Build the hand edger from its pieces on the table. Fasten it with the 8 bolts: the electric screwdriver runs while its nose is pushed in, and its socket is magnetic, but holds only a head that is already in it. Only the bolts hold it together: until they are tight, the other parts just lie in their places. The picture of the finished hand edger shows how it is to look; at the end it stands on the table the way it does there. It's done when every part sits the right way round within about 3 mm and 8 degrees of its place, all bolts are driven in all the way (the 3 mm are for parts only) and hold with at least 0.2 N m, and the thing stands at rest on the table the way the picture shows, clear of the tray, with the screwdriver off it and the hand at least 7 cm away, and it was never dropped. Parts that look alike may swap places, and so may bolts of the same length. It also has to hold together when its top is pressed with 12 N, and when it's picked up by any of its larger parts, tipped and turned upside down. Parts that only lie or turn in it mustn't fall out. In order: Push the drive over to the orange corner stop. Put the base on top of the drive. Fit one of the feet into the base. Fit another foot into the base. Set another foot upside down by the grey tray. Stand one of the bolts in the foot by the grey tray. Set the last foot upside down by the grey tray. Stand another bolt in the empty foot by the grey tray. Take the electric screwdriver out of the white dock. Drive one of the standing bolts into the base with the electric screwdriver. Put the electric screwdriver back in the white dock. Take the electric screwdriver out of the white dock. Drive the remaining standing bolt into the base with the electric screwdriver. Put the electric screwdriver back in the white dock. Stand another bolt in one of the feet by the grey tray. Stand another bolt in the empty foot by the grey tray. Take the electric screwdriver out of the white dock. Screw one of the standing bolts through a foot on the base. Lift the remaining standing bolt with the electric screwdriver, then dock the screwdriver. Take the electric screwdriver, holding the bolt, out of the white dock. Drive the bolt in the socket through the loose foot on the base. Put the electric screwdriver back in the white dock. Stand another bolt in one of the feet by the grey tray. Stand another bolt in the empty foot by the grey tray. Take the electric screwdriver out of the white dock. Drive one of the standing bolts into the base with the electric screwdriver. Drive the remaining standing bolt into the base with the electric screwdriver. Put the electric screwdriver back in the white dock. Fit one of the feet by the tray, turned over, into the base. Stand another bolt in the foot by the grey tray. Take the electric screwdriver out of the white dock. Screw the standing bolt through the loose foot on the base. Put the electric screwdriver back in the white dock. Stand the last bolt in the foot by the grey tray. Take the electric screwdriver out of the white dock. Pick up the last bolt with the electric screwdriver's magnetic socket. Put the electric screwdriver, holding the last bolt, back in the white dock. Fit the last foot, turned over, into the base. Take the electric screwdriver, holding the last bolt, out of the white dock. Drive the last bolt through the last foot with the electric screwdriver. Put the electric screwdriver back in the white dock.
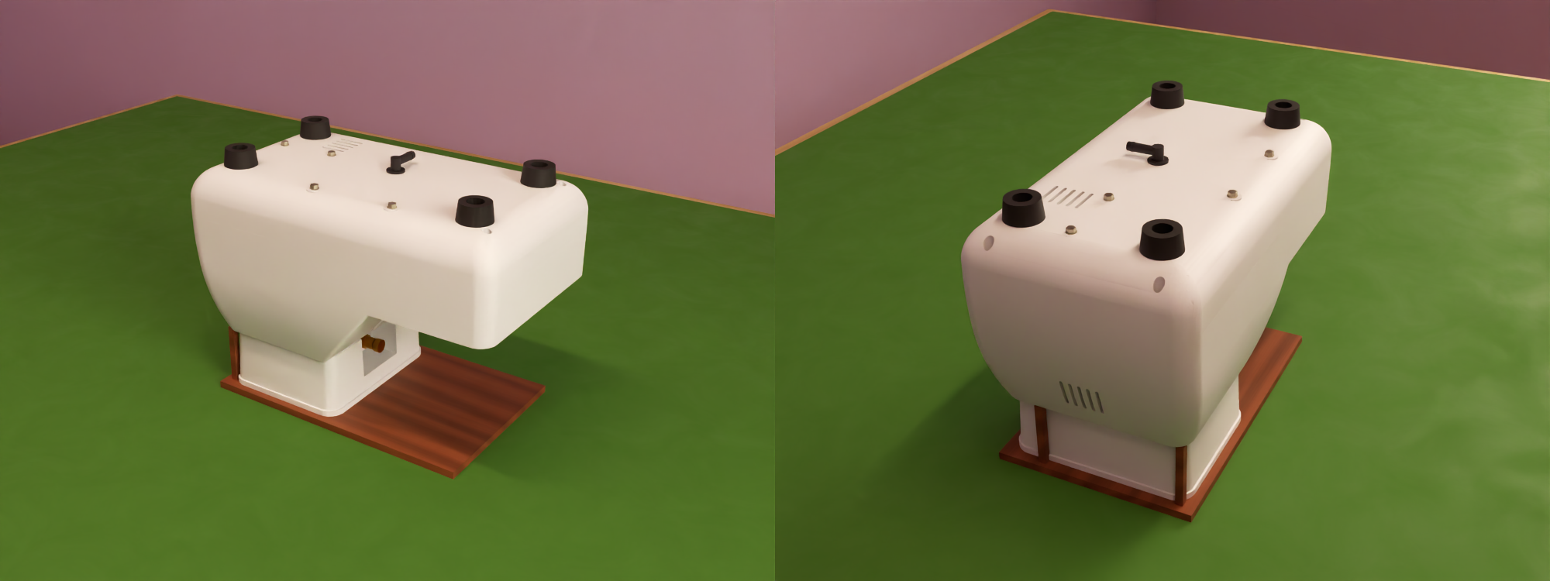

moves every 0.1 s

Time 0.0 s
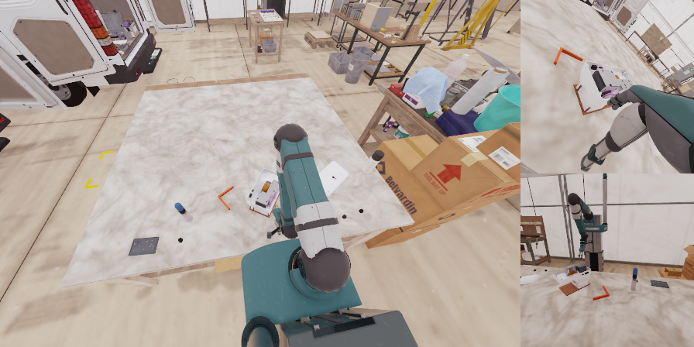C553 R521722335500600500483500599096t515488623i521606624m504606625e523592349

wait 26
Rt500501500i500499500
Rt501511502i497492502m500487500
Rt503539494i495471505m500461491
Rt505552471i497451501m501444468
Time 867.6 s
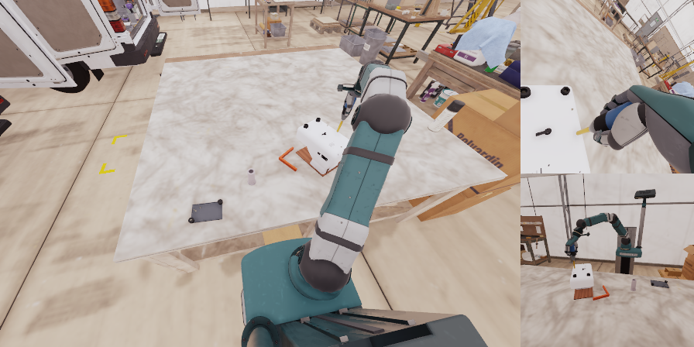C553 R602621430503600493532506595028t515525624i524568625m506568625e561556325

hold
hold
R500506500
R501506500
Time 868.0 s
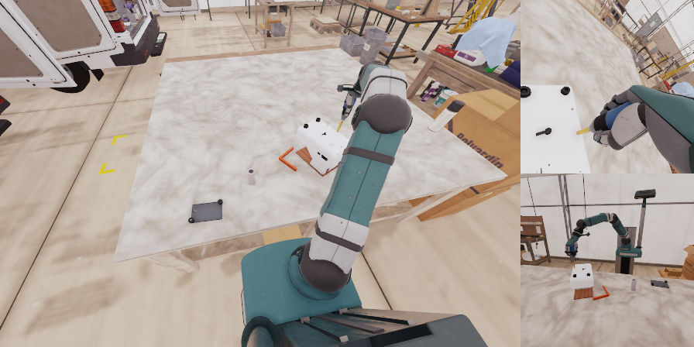C553 R602622430503600493532506595028t515525624i524568625m506568625e561556324

hold
R500506500
R500506501
hold
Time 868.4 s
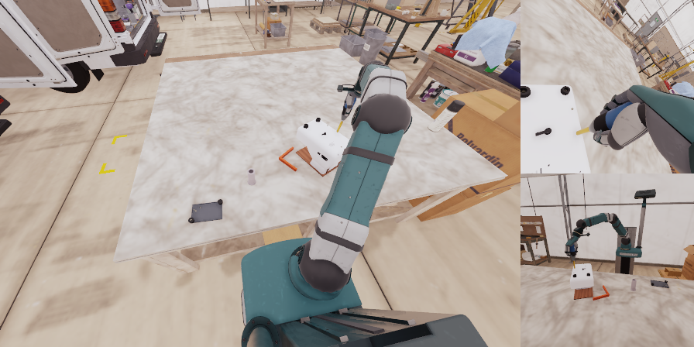C553 R602622430503600493532506595028t515525624i524568625m506568625e561556325

R499505500t504530489
hold
R500505499
hold
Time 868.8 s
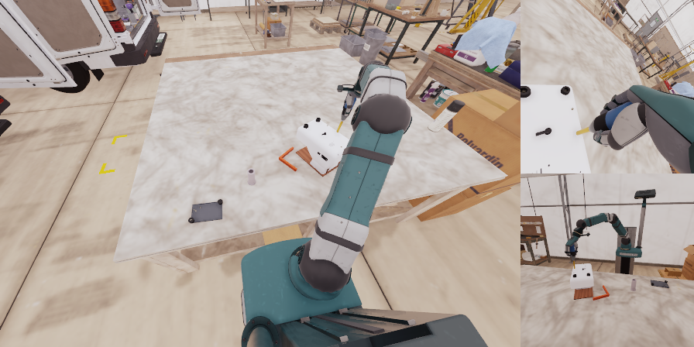C553 R602622430503600493532506595028t515525624i524568625m506568625e561556324

R499506500
hold
hold
hold
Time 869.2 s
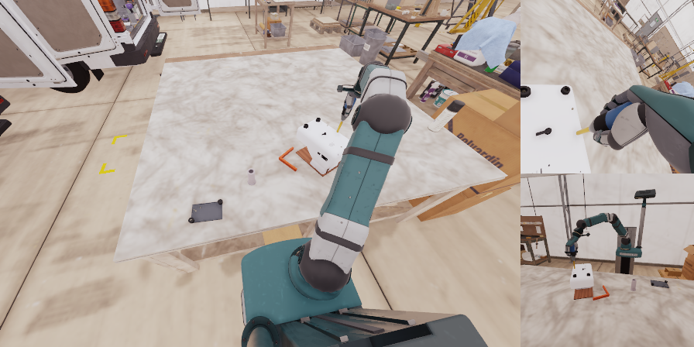C553 R602622430503600493532506595028t515525624i524568625m506568625e561556324

hold
hold
R500506500
hold
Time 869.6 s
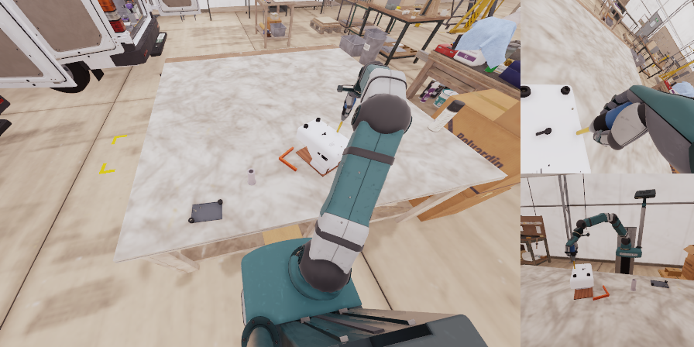C553 R602622430503600493532506595028t515525624i524568625m506568625e561556325

hold
hold
hold
hold
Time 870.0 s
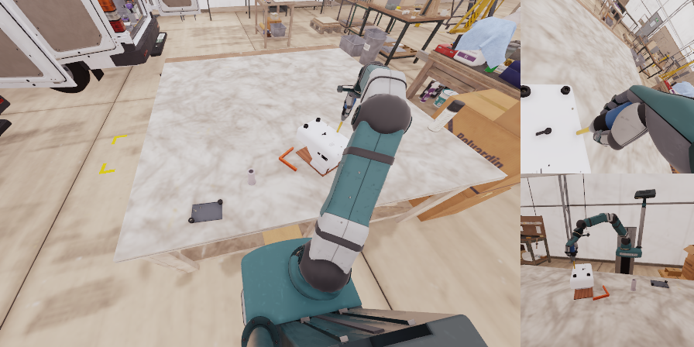C553 R602622430503600493532506595028t515525624i524568625m506568625e561556325

hold
hold
hold
hold
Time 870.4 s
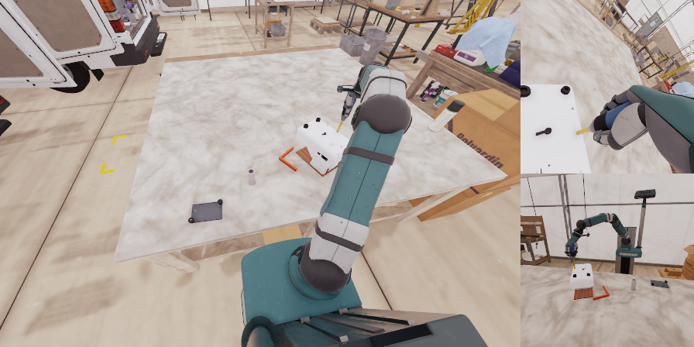C553 R602622430503600493532506595028t515525624i524568625m506568625e561556325

hold
R500506500
hold
hold
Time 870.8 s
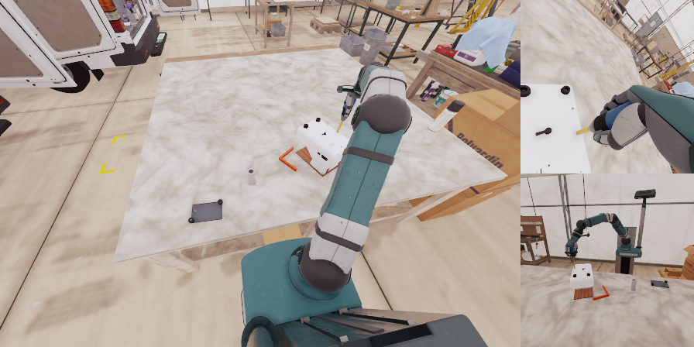C553 R602623430503600493532506595028t515525624i524568625m506568625e561556325

R499506500
hold
hold
hold
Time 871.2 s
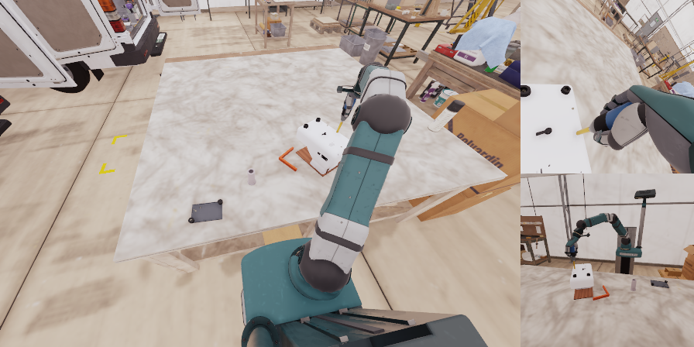C553 R602623430503600493532506595028t510525624i524567625m507569626e561556325

R500506499t509530489i498487496m499485494
Rt516531490i498489497
Rt519531490
R503506499t521531490m499484494
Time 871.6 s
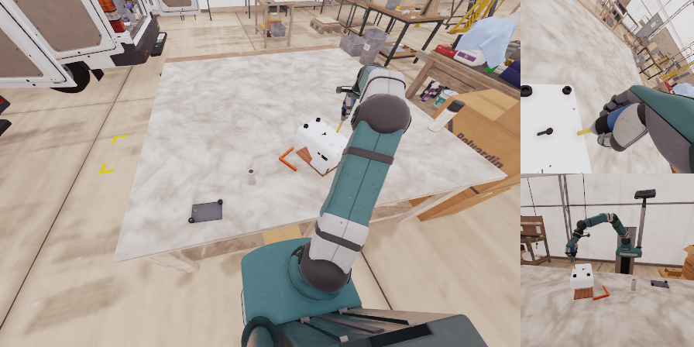C553 R602623430503600493531506595028t509525624i524566625m506568625e561556325

Rt514531489m499486495
Ri497486496
Rt508531489
hold
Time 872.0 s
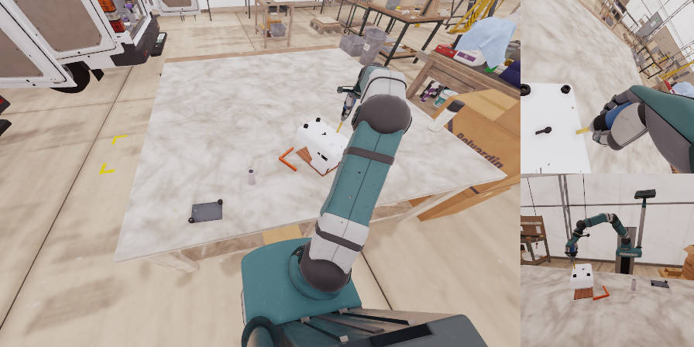C553 R602623430503600492532506595028t516525624i524568625m505567625e561556325

Rt506531489
hold
hold
hold
hold
Rt505531489
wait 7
Rt505531489
R498504501
R498500501
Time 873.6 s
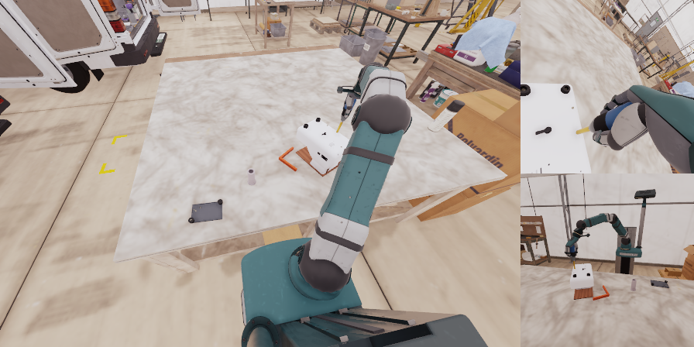C553 R602623430503600492532506595028t515525624i523568625m505567625e561556325

R498495501
R498491500
R498487500m501487495
R498481501t504530489
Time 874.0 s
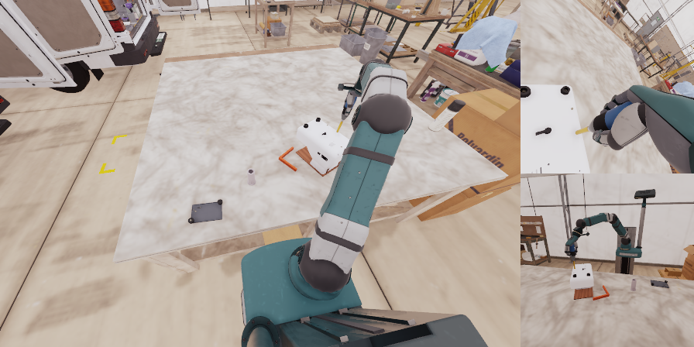C554 R602621429503600492532507595028t516525624i523569625m505568626e560556323

R498479500i498483495
R498475500
R492473498500499500500
R473482494500496500500
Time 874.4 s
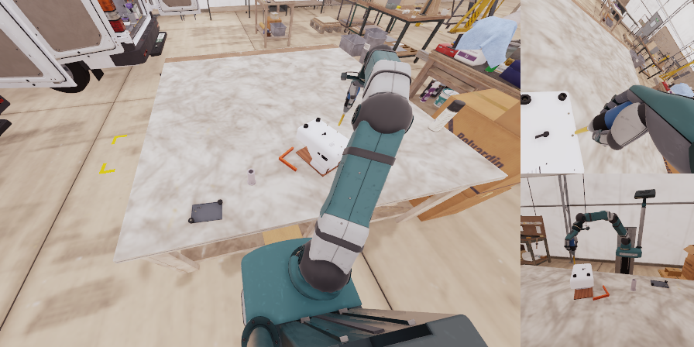C553 R600610429502600492531507595028t517525624i524569625m506567626e559554323

R456495492500493500500
R447503492500492500500
R446507492500492500500t502530490
R446509491500492500500
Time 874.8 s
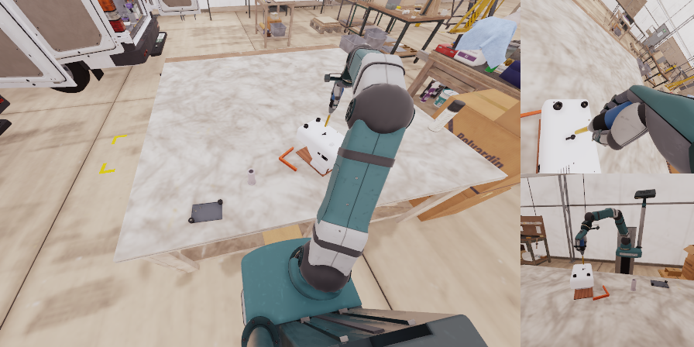C553 R580610426504600493521506598028t517525624i524569625m506567626e551547316

R446509491500491500500
R446508491500491500500t502530489
R446508491499491501500
R447509492499491501500
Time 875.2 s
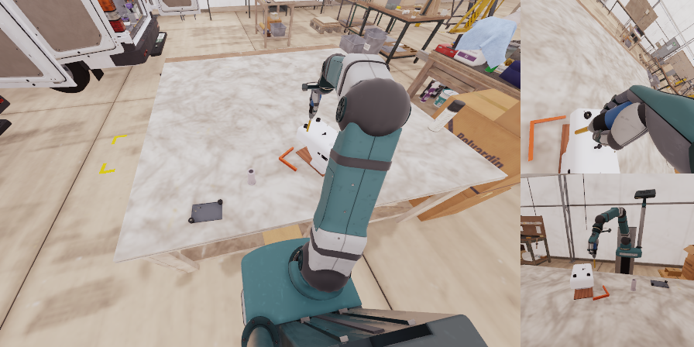C553 R557615422505600493507507600028t516525624i524569625m506567626e544542311

R448509492500491500500
R448509488500491500500
R449509485500491500500
R449509482500491500500
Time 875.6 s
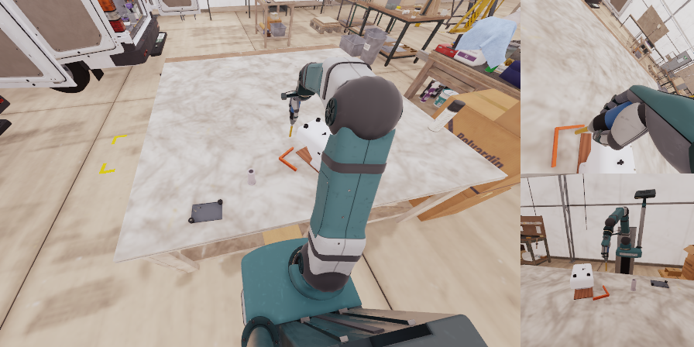C553 R536619417506600494493506600028t516525624i524569625m506567626e538540307

R449510480500491500500
R450509479499491500500
R451508478499490500500
R451510477500490500500
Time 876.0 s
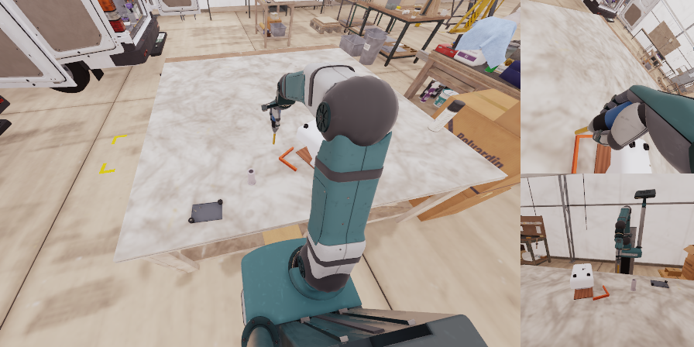C553 R515624409507600494479507597028t516525624i524569625m506567626e532538302

R452512477500490501500
R452513476500490500500
R453512476500490500500
R455511474500490500500
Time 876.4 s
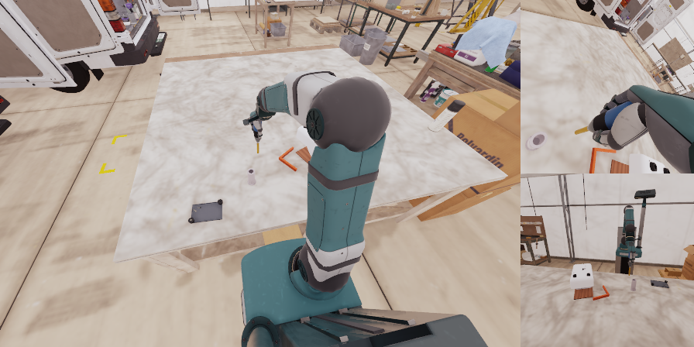C553 R496629399508600496464507593028t516525624i524569625m506567626e528537299

R456511472499490500500t502530490
R456511469499489500500
R456511466500489500500
R457510466500489501500
